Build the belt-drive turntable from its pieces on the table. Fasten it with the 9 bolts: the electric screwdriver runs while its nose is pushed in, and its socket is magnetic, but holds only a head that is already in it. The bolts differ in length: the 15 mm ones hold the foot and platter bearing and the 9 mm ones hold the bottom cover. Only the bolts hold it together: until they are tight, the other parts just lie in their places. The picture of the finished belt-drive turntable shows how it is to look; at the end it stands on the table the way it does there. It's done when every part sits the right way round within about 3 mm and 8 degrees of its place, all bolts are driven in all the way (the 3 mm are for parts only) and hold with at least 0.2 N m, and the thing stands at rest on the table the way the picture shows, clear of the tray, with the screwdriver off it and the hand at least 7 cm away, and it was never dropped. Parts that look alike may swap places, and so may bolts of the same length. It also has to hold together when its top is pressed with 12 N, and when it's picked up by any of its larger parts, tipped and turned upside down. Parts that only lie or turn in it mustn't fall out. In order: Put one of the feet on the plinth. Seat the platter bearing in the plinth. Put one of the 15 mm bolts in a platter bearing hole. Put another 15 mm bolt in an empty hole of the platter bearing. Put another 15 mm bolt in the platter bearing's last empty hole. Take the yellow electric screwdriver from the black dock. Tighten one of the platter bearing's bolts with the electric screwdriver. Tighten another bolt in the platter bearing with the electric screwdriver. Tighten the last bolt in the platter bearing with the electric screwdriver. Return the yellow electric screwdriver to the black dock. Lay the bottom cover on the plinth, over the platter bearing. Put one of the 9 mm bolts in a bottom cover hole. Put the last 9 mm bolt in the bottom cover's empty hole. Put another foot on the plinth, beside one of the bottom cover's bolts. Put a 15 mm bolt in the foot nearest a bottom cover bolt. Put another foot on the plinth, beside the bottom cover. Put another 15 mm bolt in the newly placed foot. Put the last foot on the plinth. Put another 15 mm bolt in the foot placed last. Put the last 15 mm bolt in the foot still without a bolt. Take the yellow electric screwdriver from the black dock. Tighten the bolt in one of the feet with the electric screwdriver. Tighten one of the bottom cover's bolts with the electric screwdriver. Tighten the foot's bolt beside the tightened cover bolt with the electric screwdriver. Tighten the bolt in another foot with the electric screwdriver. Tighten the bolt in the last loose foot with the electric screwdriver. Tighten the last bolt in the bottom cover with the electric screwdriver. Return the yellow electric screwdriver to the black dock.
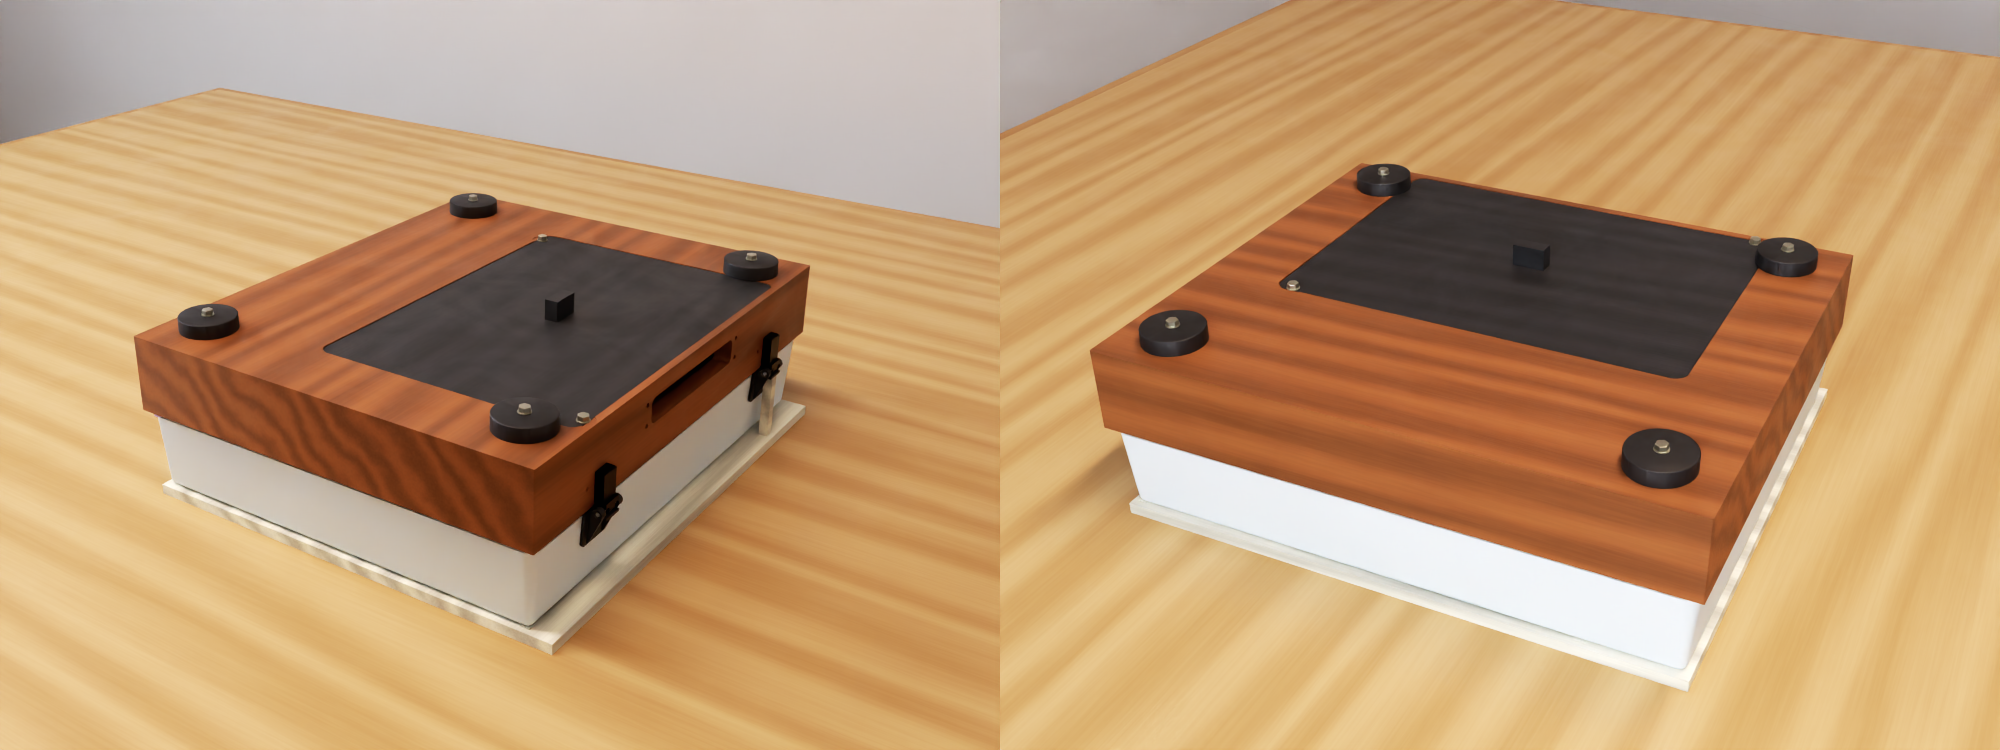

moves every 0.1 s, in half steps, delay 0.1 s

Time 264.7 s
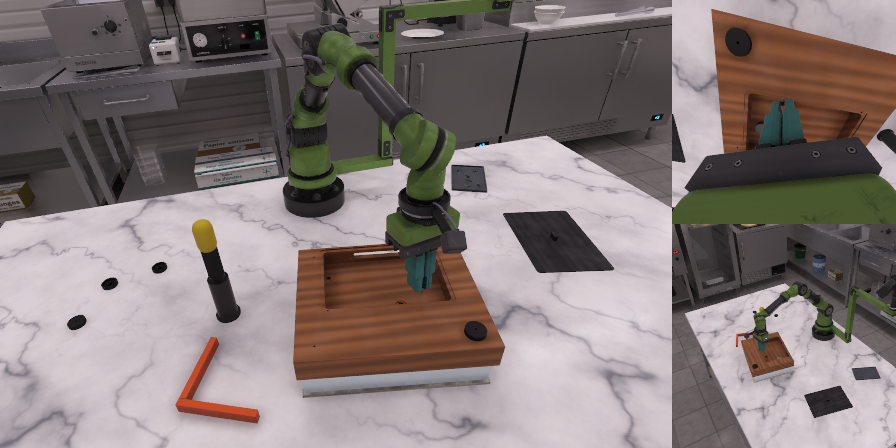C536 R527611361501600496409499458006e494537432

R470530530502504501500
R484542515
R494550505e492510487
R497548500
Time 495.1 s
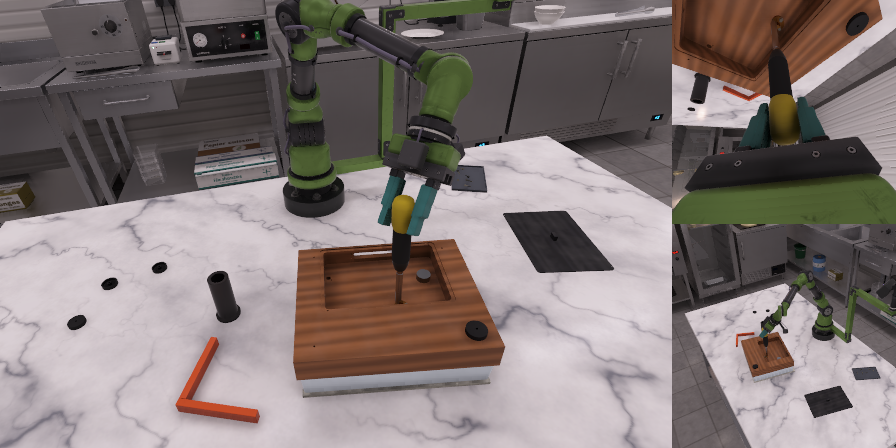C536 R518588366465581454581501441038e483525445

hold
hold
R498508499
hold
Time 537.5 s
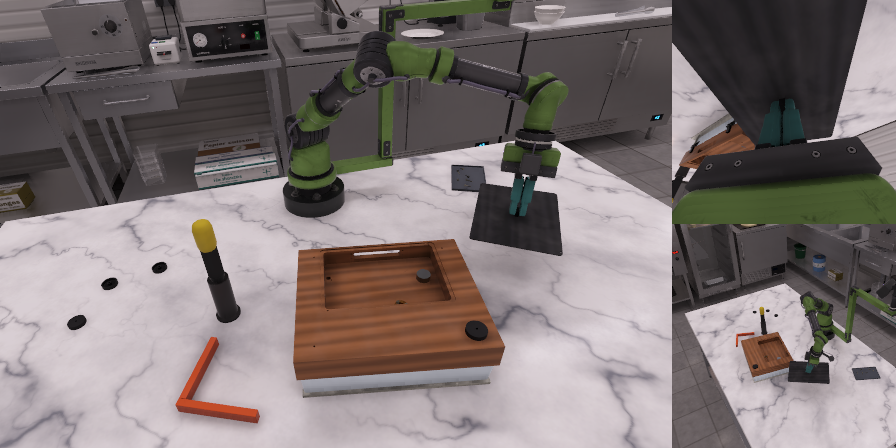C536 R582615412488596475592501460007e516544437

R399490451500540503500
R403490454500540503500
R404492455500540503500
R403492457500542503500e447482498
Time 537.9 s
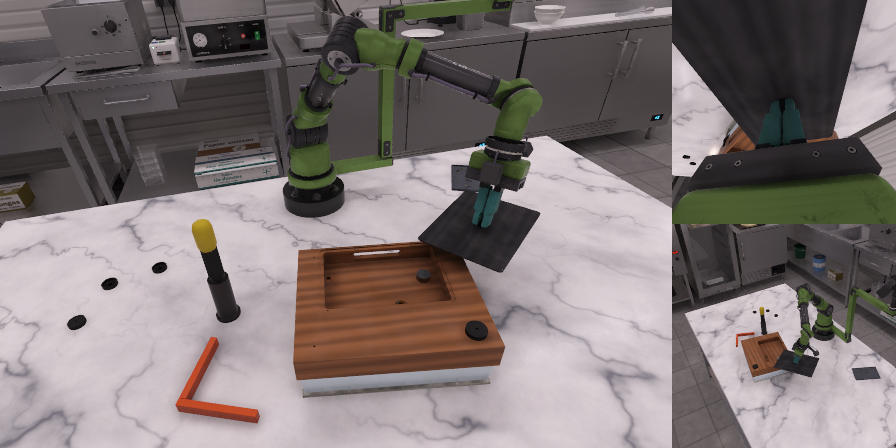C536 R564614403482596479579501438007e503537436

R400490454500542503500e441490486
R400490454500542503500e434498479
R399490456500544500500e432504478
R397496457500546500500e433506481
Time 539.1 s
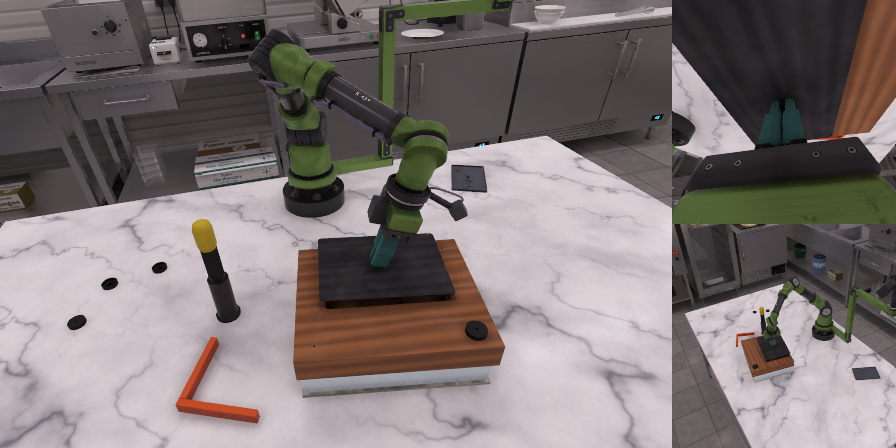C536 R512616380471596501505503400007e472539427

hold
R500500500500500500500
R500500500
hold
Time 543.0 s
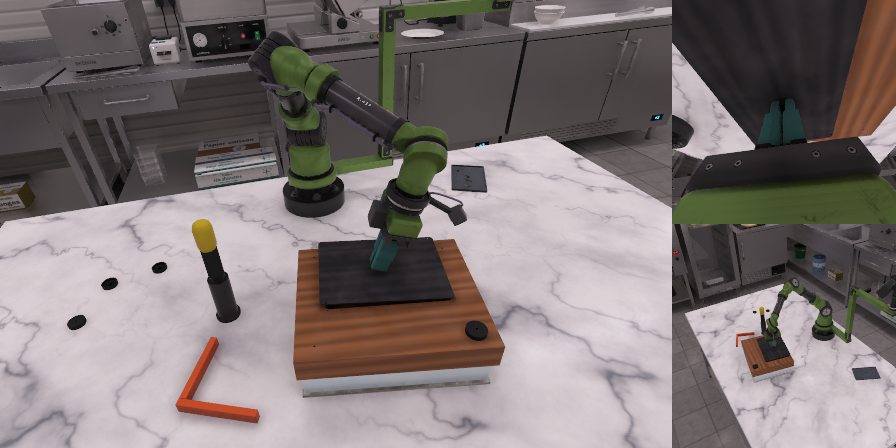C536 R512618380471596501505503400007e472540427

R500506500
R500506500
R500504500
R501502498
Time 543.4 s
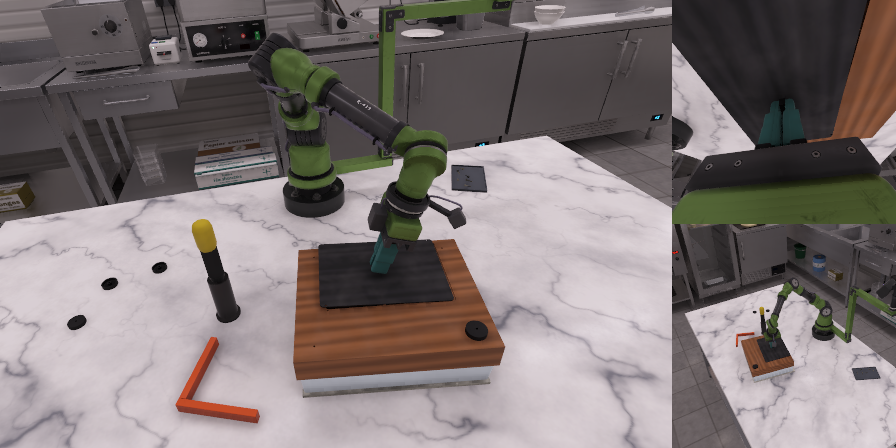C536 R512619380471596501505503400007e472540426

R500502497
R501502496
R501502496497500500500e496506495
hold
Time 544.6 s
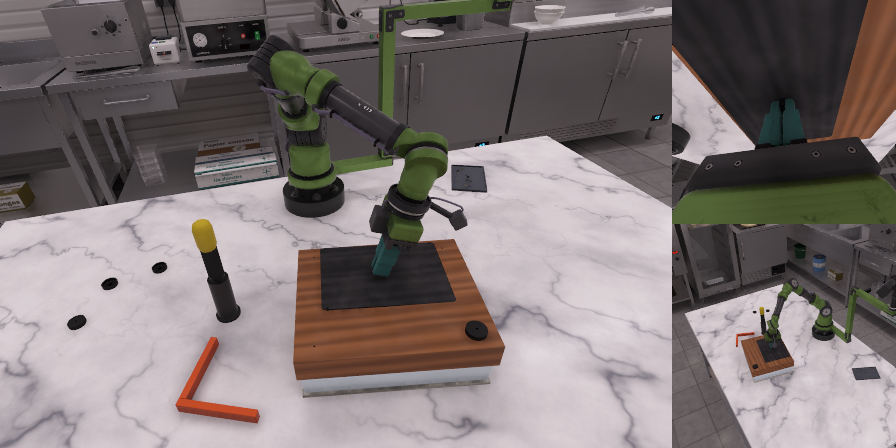C536 R513620380471596499505500400007e472541426

R503502500500500497500
hold
R503502500501500496500
R503504500
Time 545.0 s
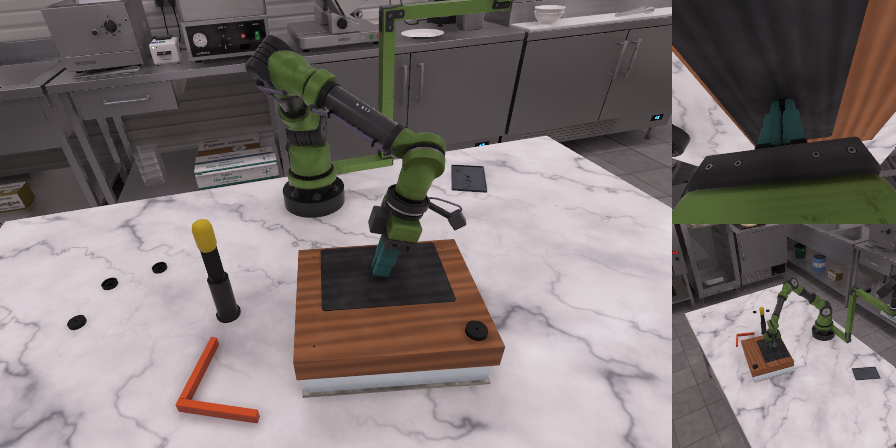C536 R513621380473596498505500400007e471541426

hold
R502502501
R503502500
R501502498
hold
R500502500
hold
R498502499
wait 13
R498502499500500500514
hold
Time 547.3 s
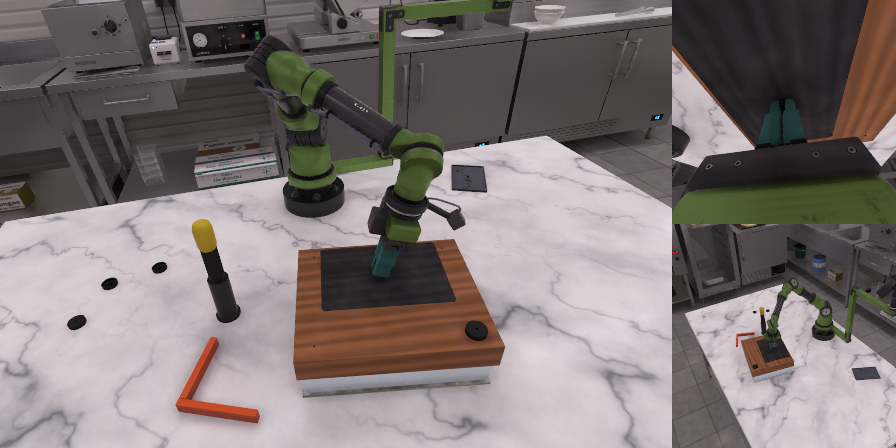C536 R513621380474596499505500400007e470541426

hold
hold
hold
hold
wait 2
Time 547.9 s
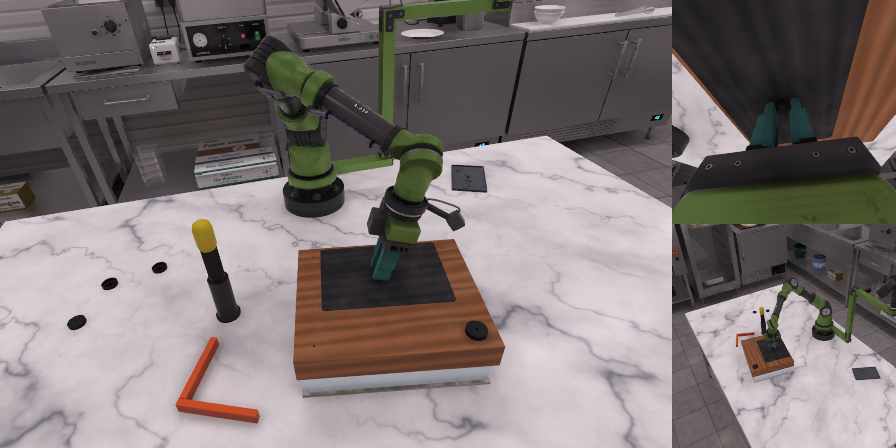C536 R513621380474596499505500400021e470541426

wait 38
R500496500500500500489
R500480500
R504466505500496500500
R514466522500488500500
R527474544501480498500
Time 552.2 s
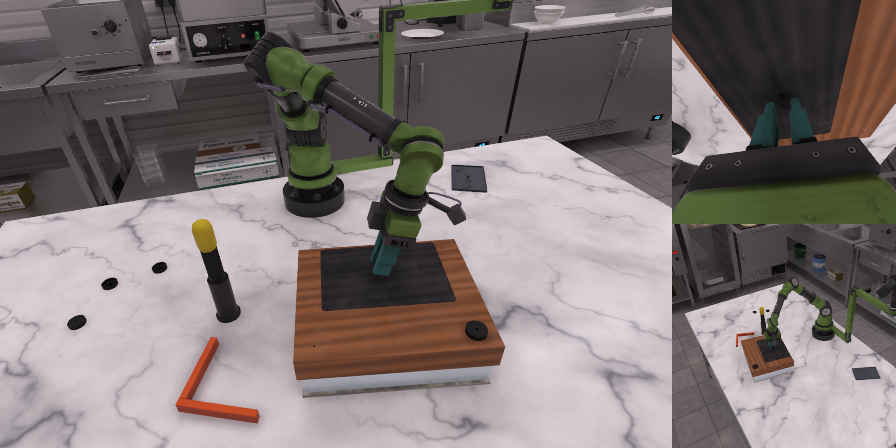C536 R513619380474596498505500400021e470539427

R542484565501476498500
R552494582500474500500
R557502591500472500500e515480521
R559508592501472498500
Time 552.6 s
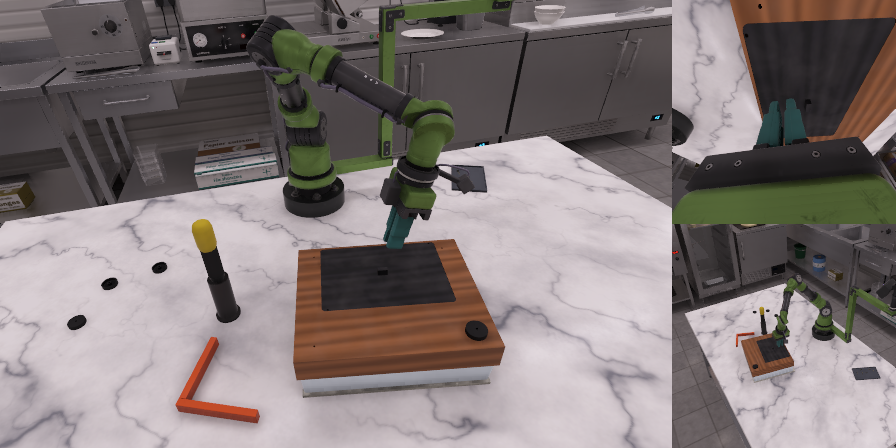C536 R521614393475597494523500403010e472534433

R559512592501474498500
R558514594501474498500
R559518595501474498500
R561520594501474498500
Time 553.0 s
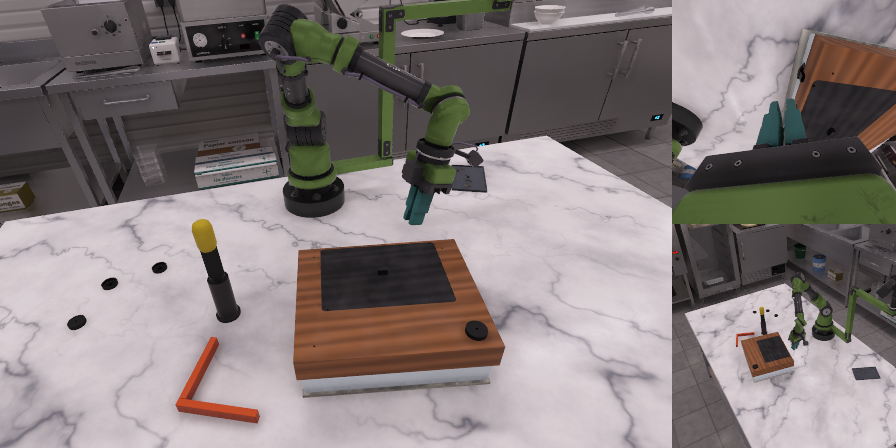C536 R534616413477597489542500409010e477531436

R561518594501474498500e548506498
R558518594501474498500
R556520593503474500500
R557520591501474498500
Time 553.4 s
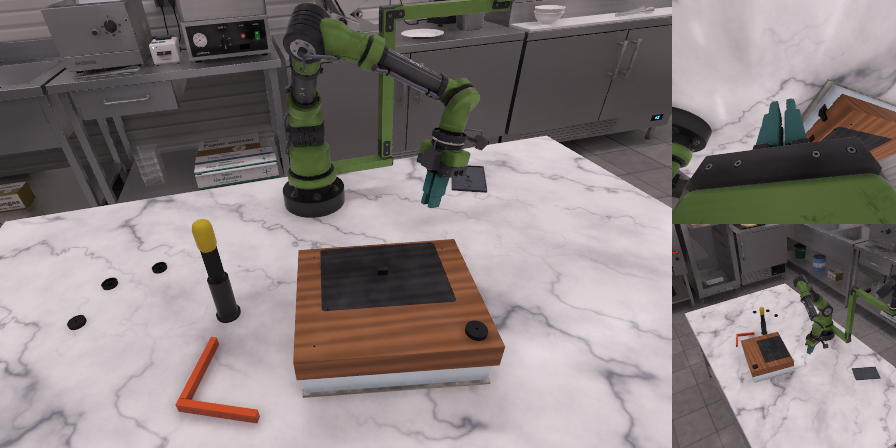C536 R546620433480597485559499419010e487531437

R557522591501474498500
R556522593501474498500e572524506
R553520593501476498500
R551520594501474498500
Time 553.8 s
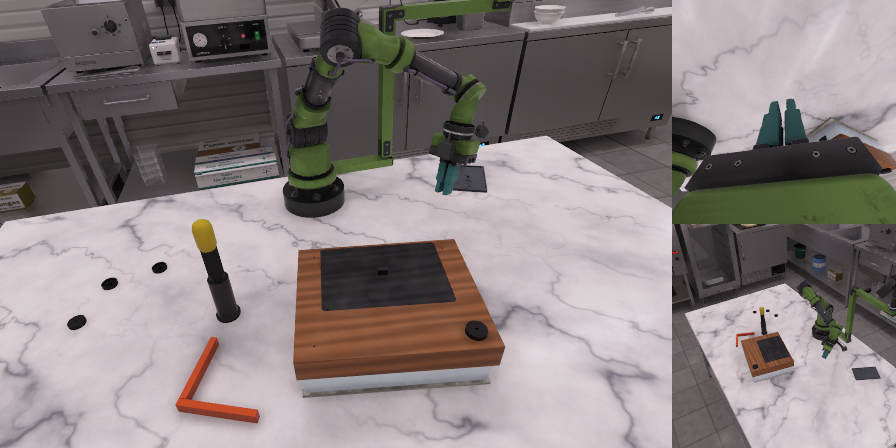C536 R558625453484597482573500432010e502535438

R547522596501474498500
R544522599501474498500
R545522602501474498500
R543522601501474498500e572536540
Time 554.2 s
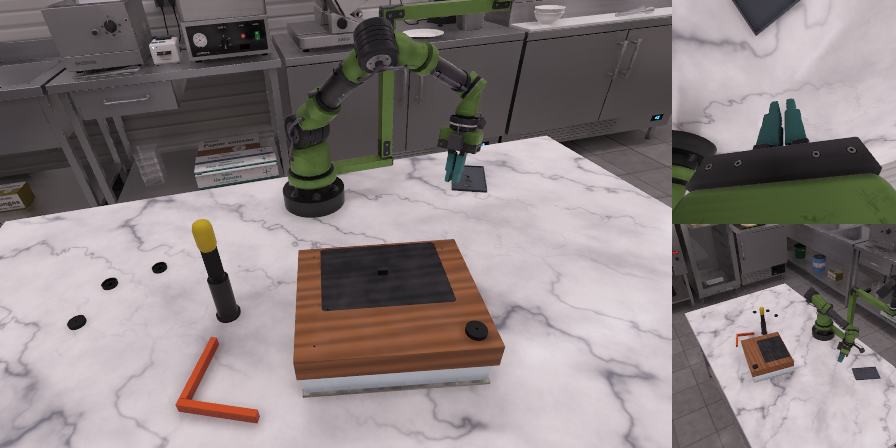C536 R569629473488597480585500447010e518540444

R541526597501472498500
R535530587503474500500
R529536566500476500500
R519536541500482500500
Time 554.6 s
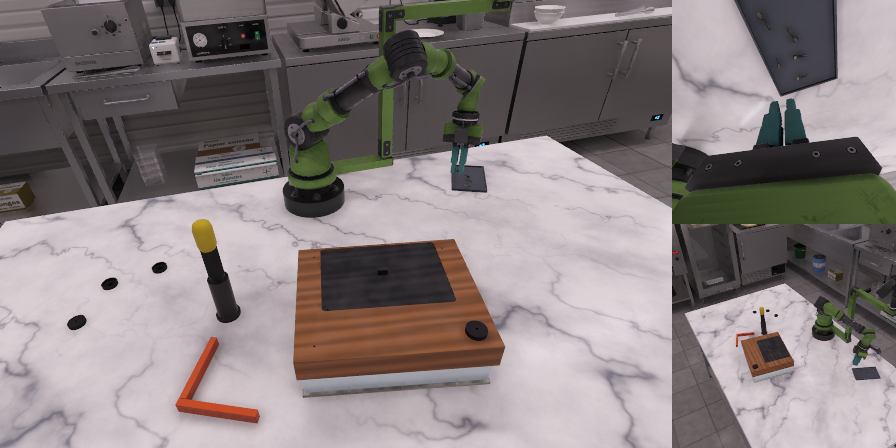C536 R577635494492597479593500464010e533548454

R510532517501490498500
R503524502
hold
hold
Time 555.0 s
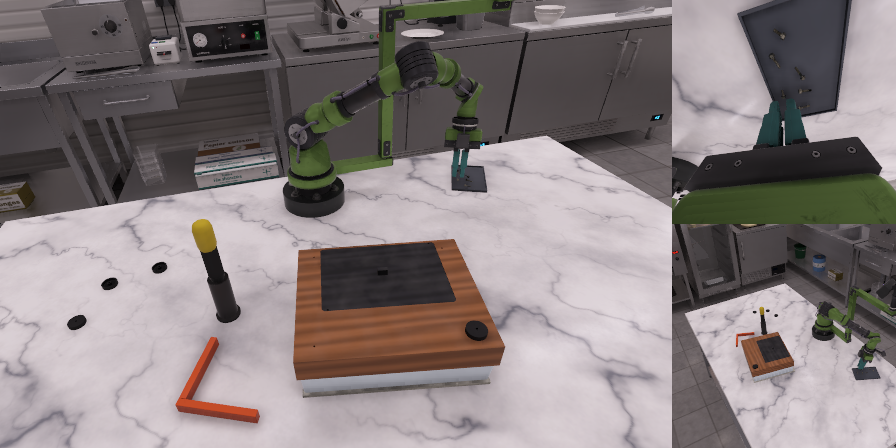C536 R580641499494597478596500472010e538553457

hold
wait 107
R501502498500498500500
R501504498500496500500
R501506498500494500500
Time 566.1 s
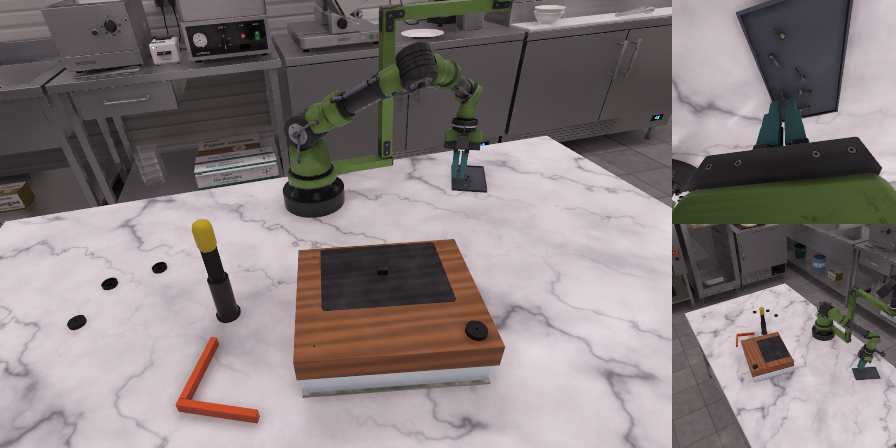C536 R580642499494597478596499472010e538553457

R501506498500494500500
R502506497500496500500
R501506498
R501508498
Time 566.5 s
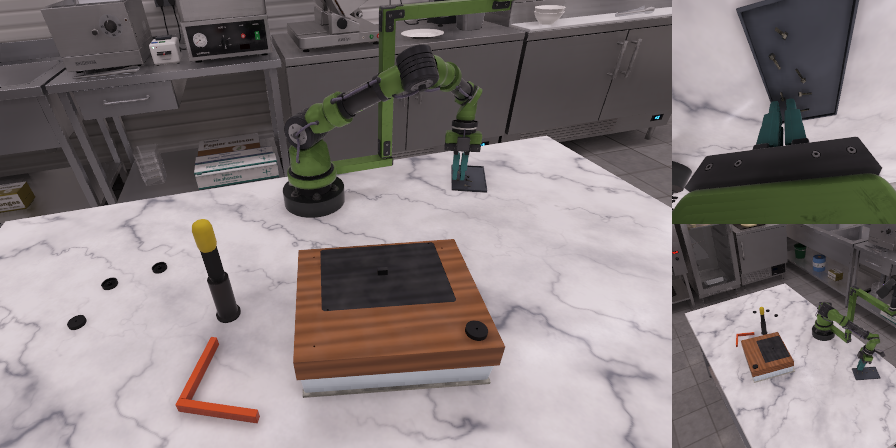C536 R580643498495597478597500477010e538554456

R500508500
R500508500
R500504500
hold
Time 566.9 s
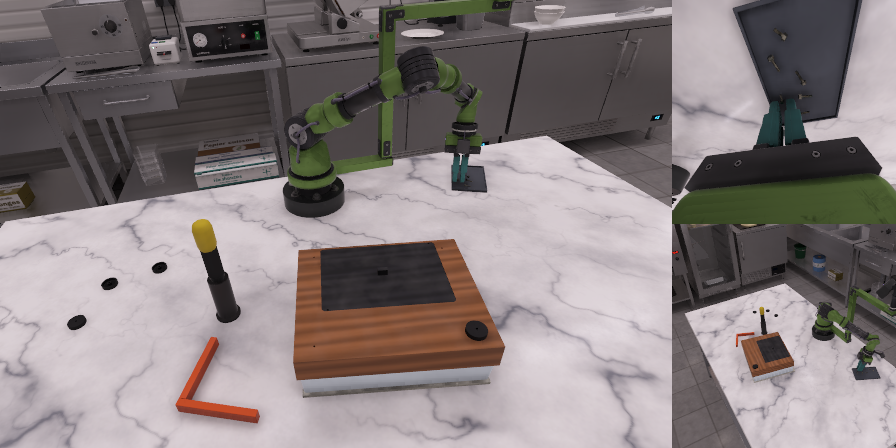C536 R580644498495597478597500476010e539555456

R500500500500500500497
hold
R500500500500500500497
R500500500500500500497
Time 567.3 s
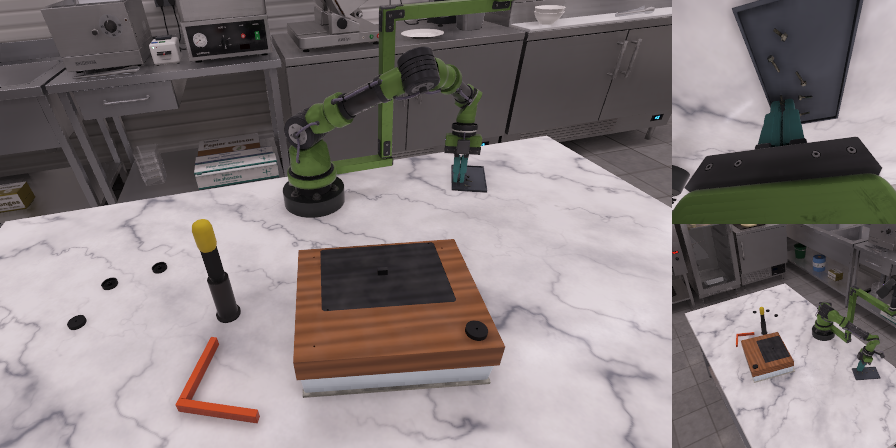C536 R580645498495597478597500476007e539555456

hold
hold
hold
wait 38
R500496500
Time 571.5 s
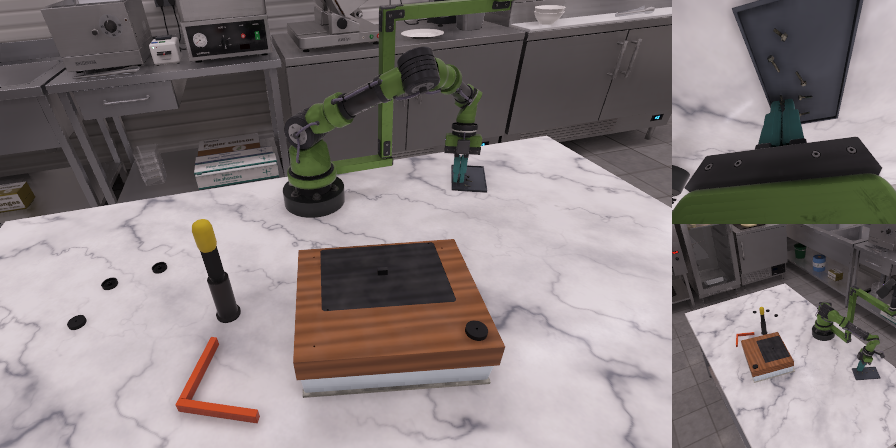C536 R580645498495597478597500476006e539555456

R498482499
R495466494496500502500e488484499
R486454475488500503500
R479448455479502505500
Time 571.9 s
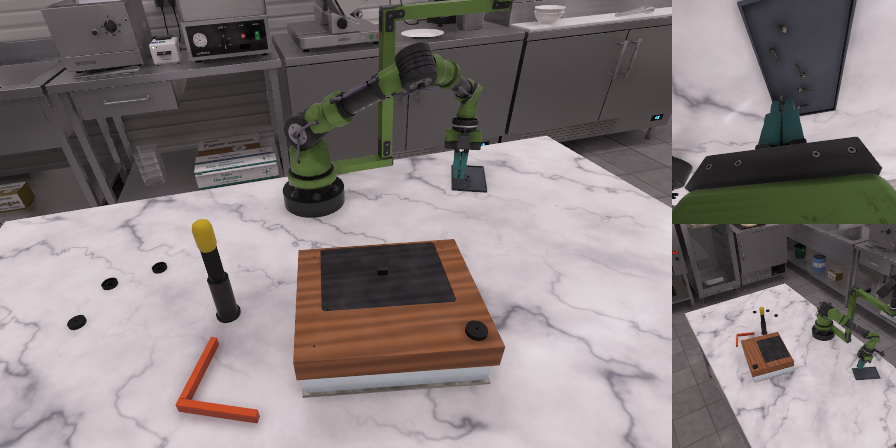C536 R579640497494597476597500477006e538553456

R467450434471508509500
R459454421466512510500
R458458415465512511500
R459462413465514511500e474470508
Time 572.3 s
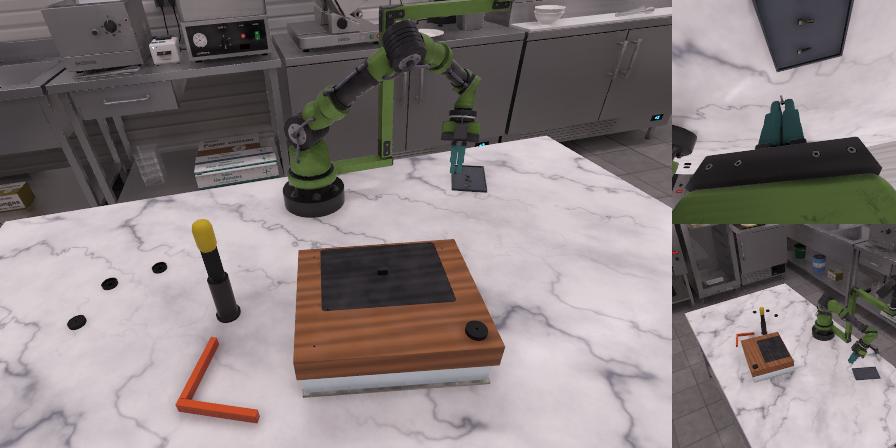C536 R572630483487589457596500471006e531543458

R459470411466514512500
R458478408466514512500
R462484406468514514500
R465490405467514515500
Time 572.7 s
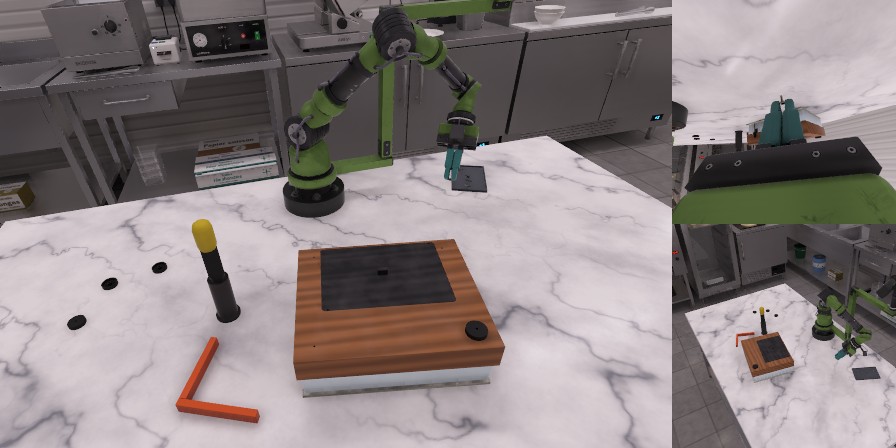C536 R565624466477577440593499463006e527538460

R465490405467514515500e505508494
R465490405468512516500
R463490404468512516500
R462490406470514518500
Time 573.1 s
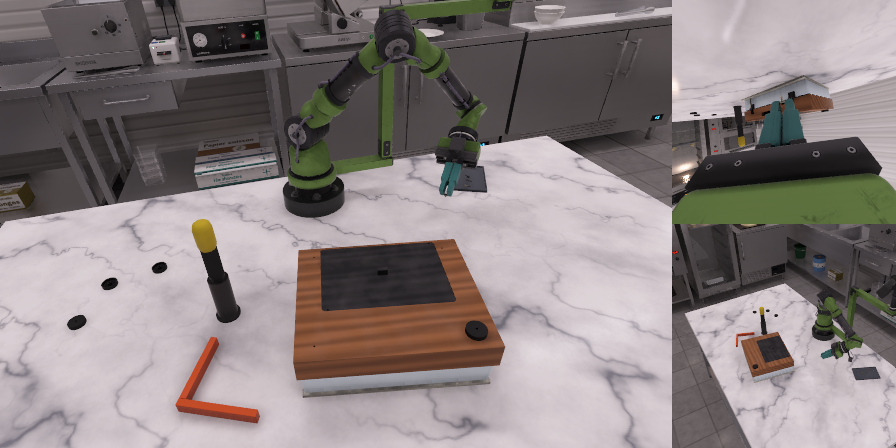C536 R556622443461555426588500453006e527538459

R463488409471514516500
R464486407471512516500e508518479
R465482408471512519500
R464478410473512520500
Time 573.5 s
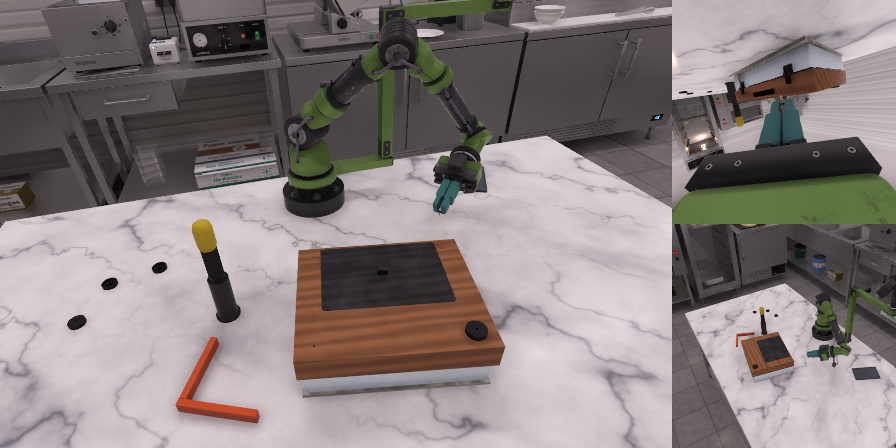C536 R549619426449536422584499445006e528541456

R464478410473508520500
R464482414473504520500e504524471
R472486433475502517500
R481492454482500511500
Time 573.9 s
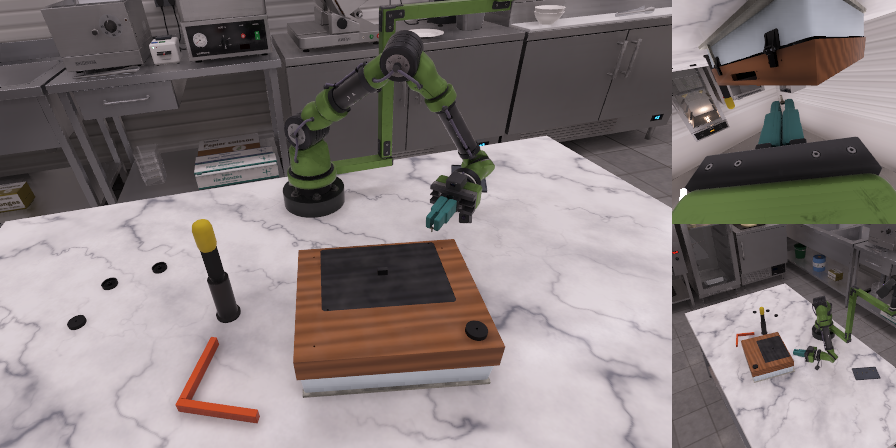C536 R540615404440509421580500440006e529546451

R491504479491498506500
R495514494
hold
R502504501
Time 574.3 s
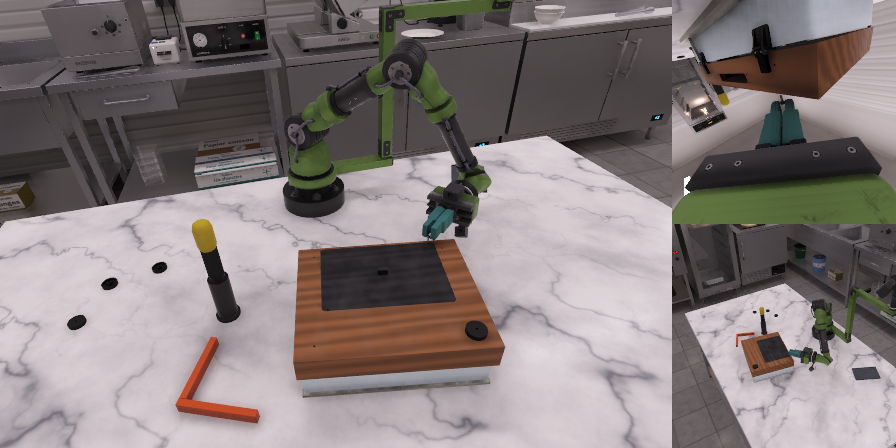C536 R538616400440502420580499440006e531549449

hold
hold
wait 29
R500502500497500500500
R500504500496500499500
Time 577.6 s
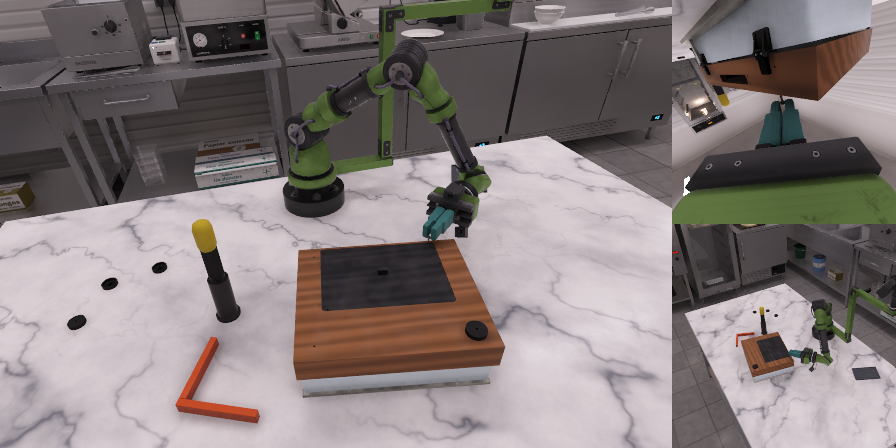C536 R539616400440502420580499440006e531549449

R501506498496500499500
hold
R500504500
R500504500
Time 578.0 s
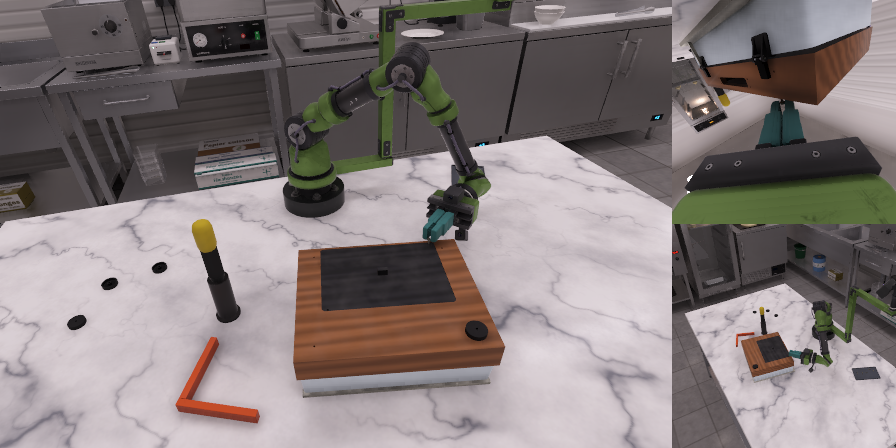C536 R539617400440500420580498440006e532551449

R500504500
hold
hold
hold
hold
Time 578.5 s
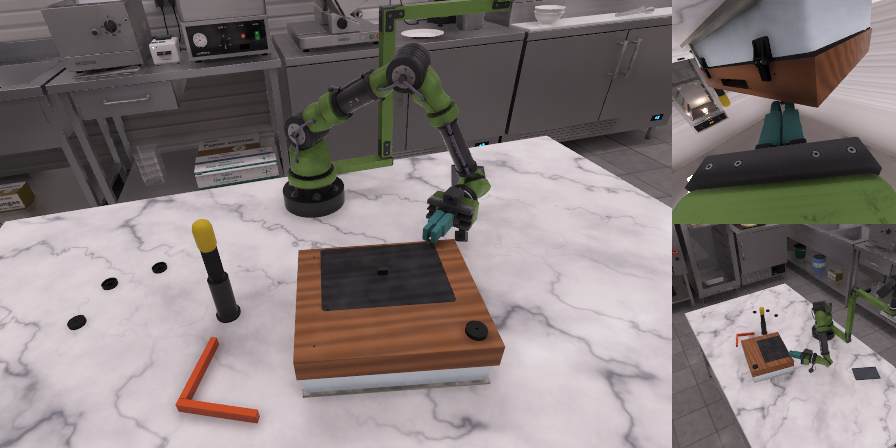C536 R539618400440500420580498440006e533551449

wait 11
R500502500
R500504500
R500504500
R500504500
hold
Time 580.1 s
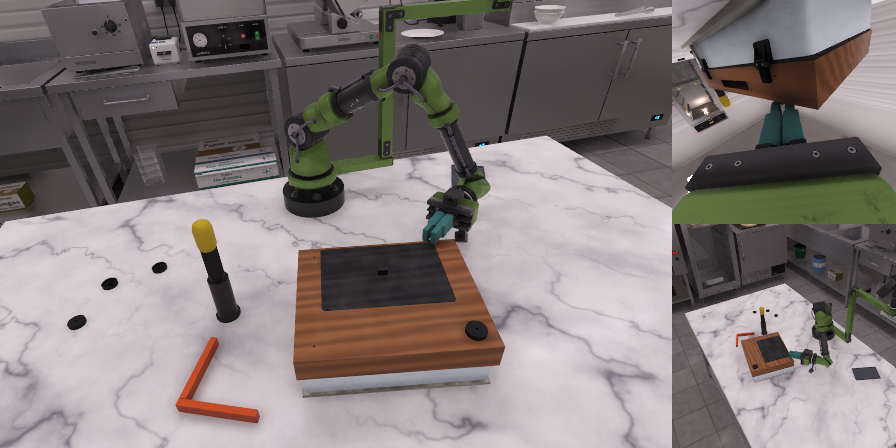C536 R539618400440500420580498440006e533552449

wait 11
R500502500500500500507
hold
hold
hold
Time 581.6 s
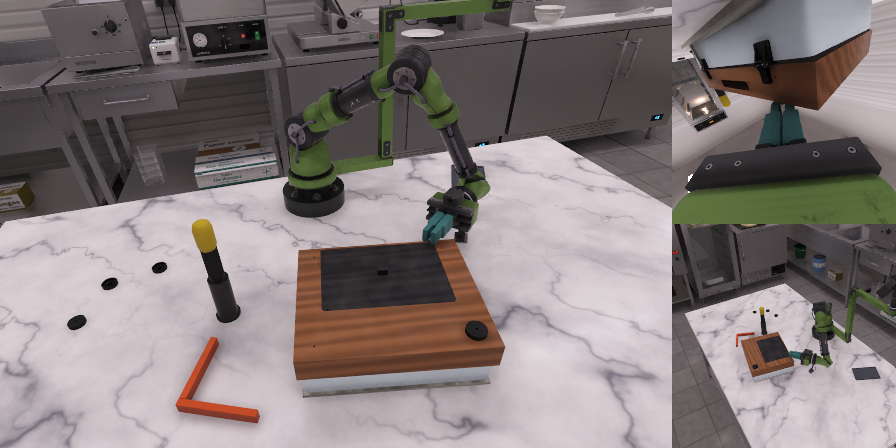C536 R539618400440499420580498440006e533552449

R500500500
hold
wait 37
R500494500501500498503
R502480501504500498500
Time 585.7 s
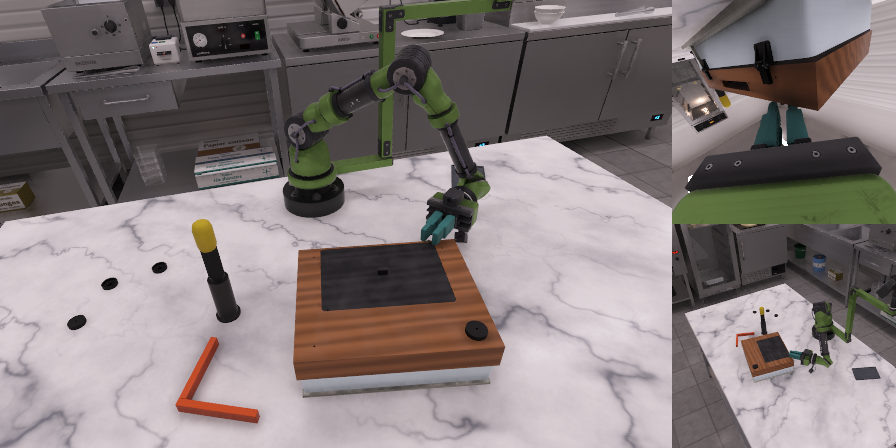C536 R539619400440500420580498440013e533552449

R505478514510500493500
R510486537517498487495
R516498559523494485500e475464511
R520510574526488482500
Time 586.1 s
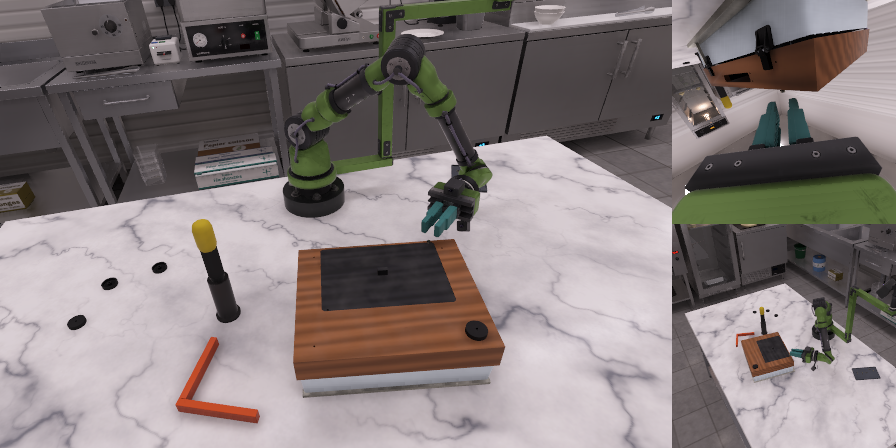C536 R540615404441508420580498440016e530546450

R522518578527482483506
R527520579526478484500
R528518577525476486500e483480510
R530518578525476489500
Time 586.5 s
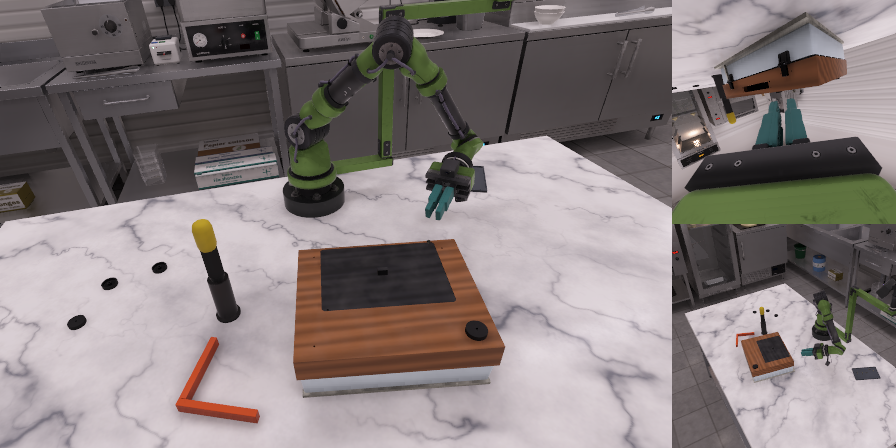C536 R545618420454531417587498451011e525539454

R530516578525474489500
R533516581527474490500
R534514582529474491500e492492501
R537512581527474493500
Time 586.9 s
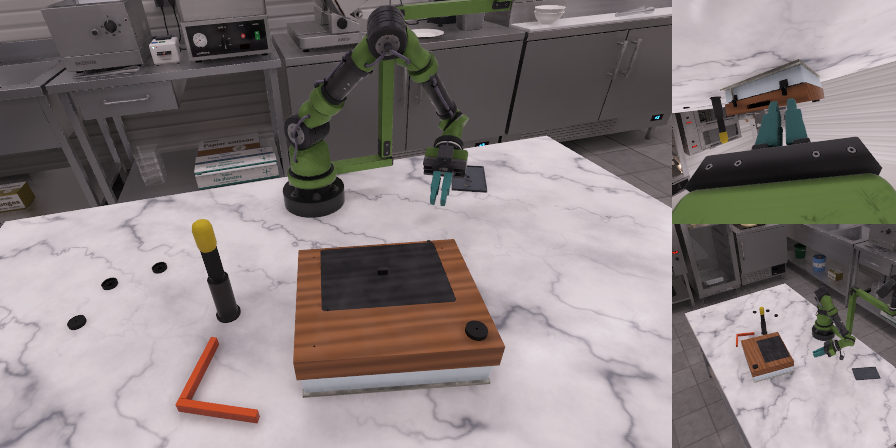C536 R551622437473550418595498468011e522536456

R538512580529474494500
R543512581531474495500
R544512582530474497500e505510489
R546512583530472500500
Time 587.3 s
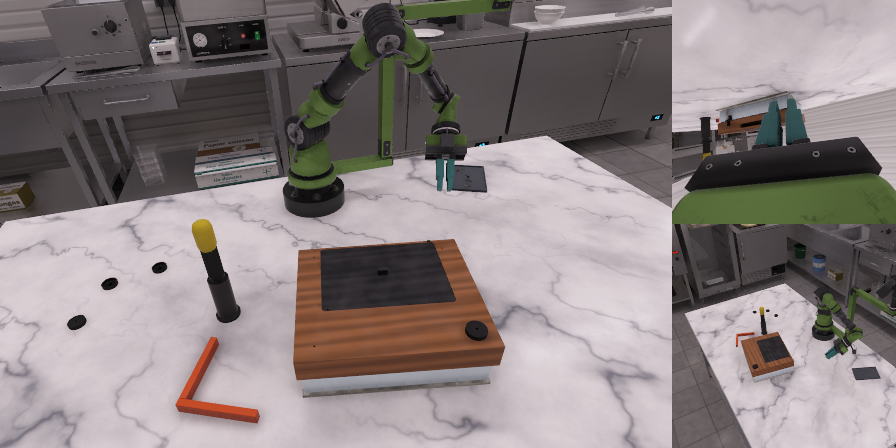C536 R560624455491567427599499487011e521535456

R546512583530472500500
R548514584532472501500e520528483
R546516586532470504500
R546518586532470504500
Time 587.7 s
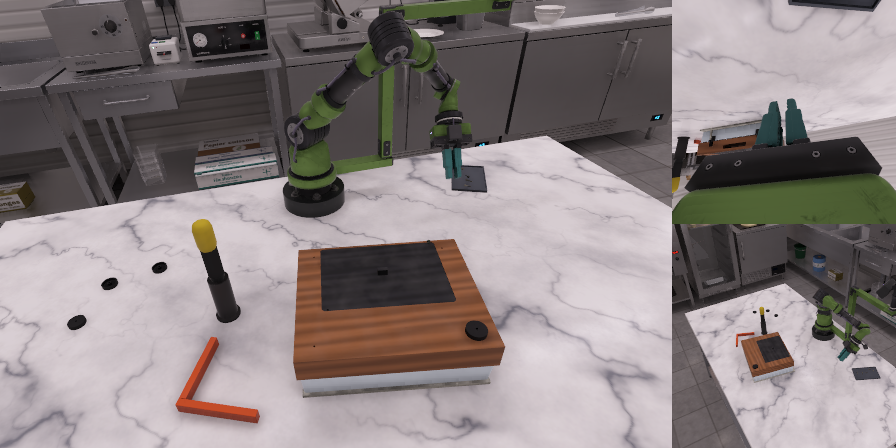C536 R568626470503580440600499504011e525540453

R544520586531470505500e536550484
R542522588531472508500
R541524589532470511500
R542528588532470511500
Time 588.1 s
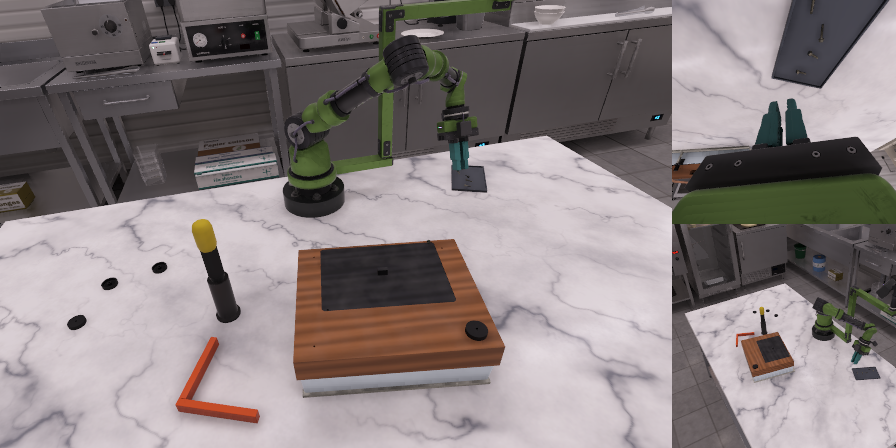C536 R579631491510593465596500528011e533550451

R540530584531470512500e545574503
R537528579529470514500
R530528564525472513500
R520528544519476511500
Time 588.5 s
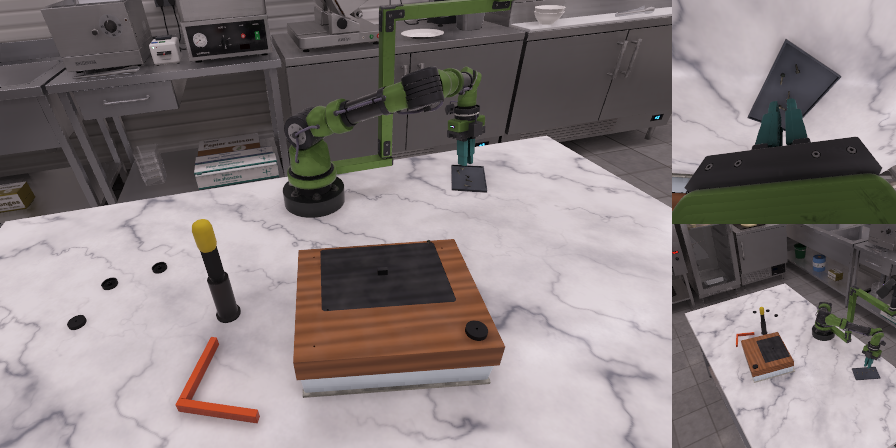C536 R587636509506599488587500548011e542564452

R510528524512484507500
R503524510506492502500
R500516500
R500508497500500500500
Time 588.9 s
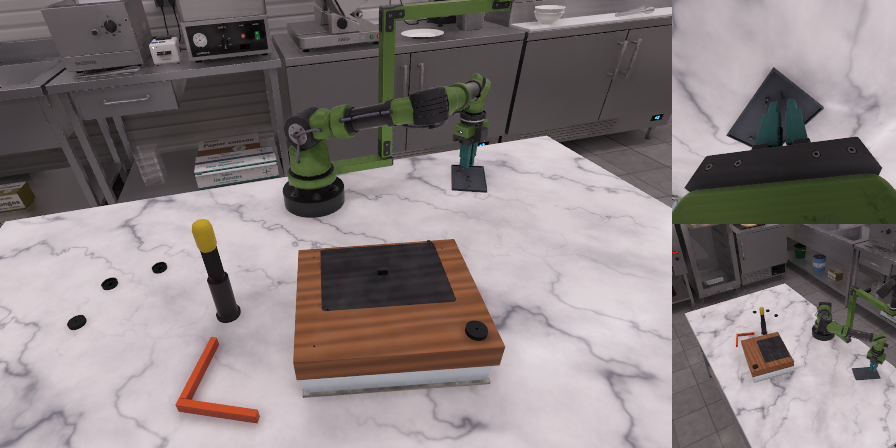C536 R590641515501600498581500559011e545572453

hold
hold
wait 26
R500502500
R500508500500504500500
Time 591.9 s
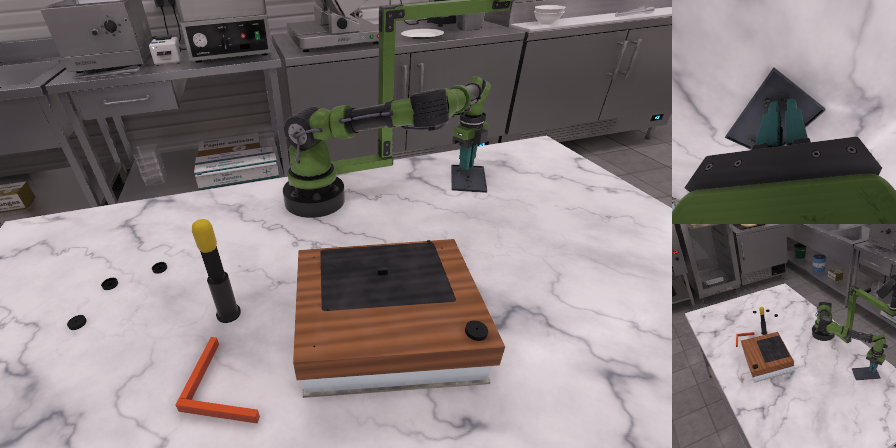C536 R590643515501600499581500559011e545573453

R500512500
R499510502
R500508500500502500500
R501506498
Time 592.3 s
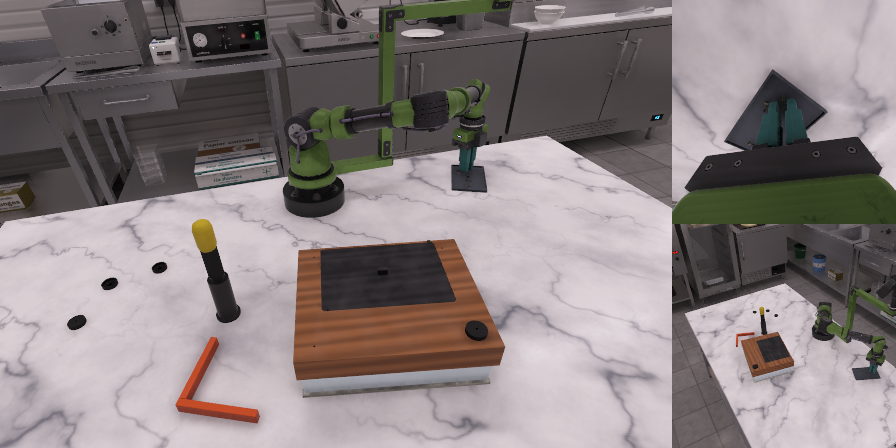C536 R590645515501600499582500557011e546574453

R501506498
R500506497e502512497
R498506499
hold
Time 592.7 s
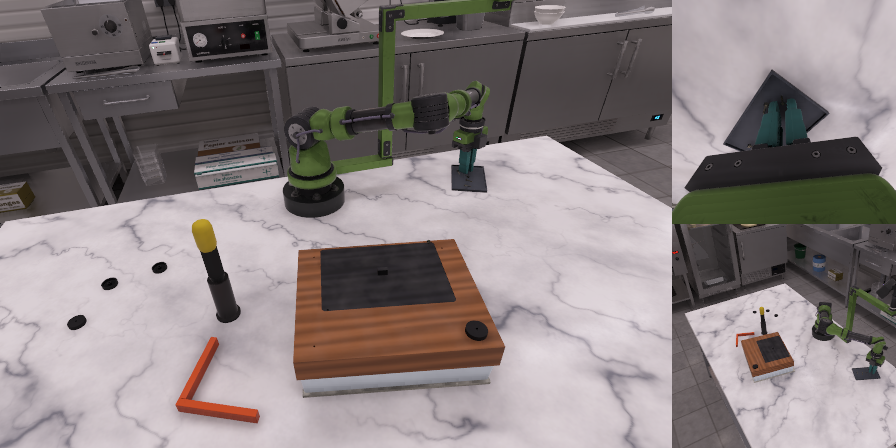C536 R590646515501600499582500557011e546575453

R500502500
R500502500500500500496
hold
R500502500500500500496
hold
R500502500500500500497
hold
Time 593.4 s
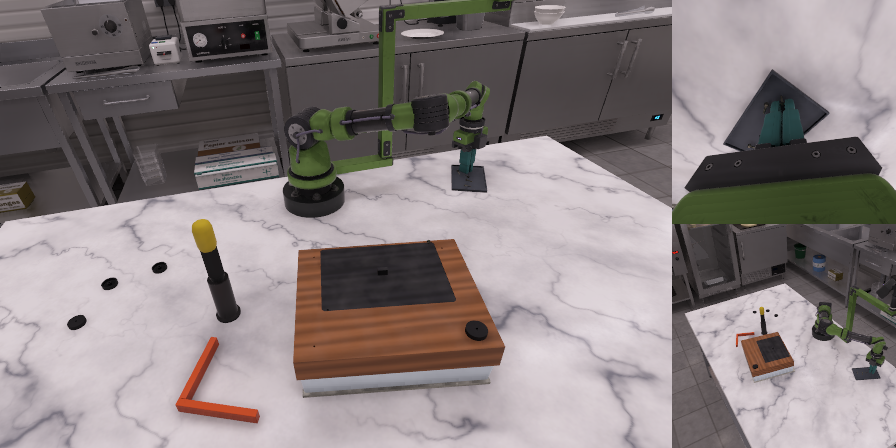C536 R590646515501600499582500557006e546576452

hold
R500502500500500500497
hold
hold
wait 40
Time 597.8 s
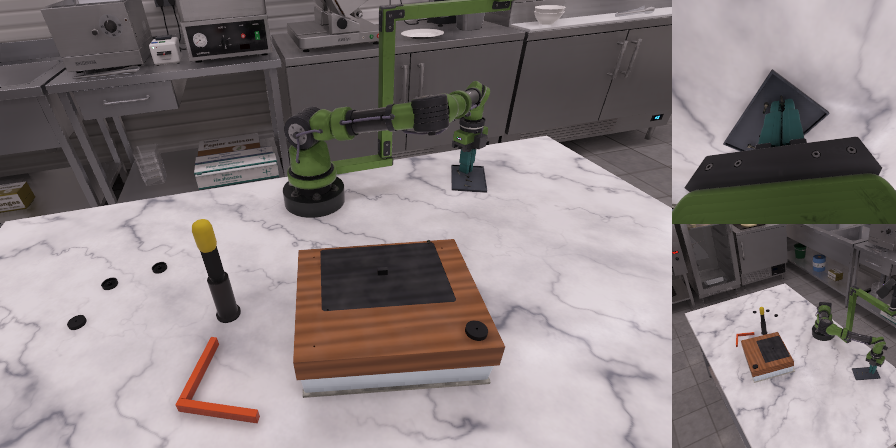C536 R590646515501600499582500557006e546576452

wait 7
R500498500
R500484500498502499500
R498470493495504496500
R491462471490512493500
